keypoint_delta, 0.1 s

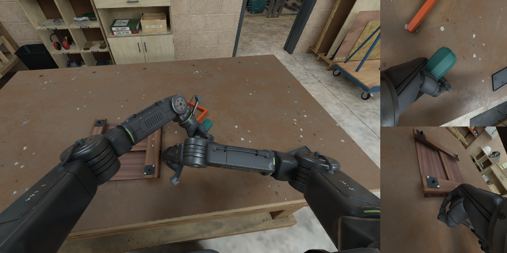R -66 558 289, 1 100 -1, -76 2 65, 0, tips 15 34 90, 16 44 92, 6 37 56, -8 35 50, -18 34 45. L 84 530 386, 77 32 -55, 6 -90 -44, 0, tips 13 -38 97, 18 -20 93, 6 -34 63, -8 -32 62, -19 -31 61. Base. Camera 599, 0 76 65, 100 0 0

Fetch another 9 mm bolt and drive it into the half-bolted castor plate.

R504499501504499497497499503t502511493i502489492m500501498r499500499l500501499 L500499500500501500500501500t509485493i503517481m500499496r500498493l501498489 B500500500
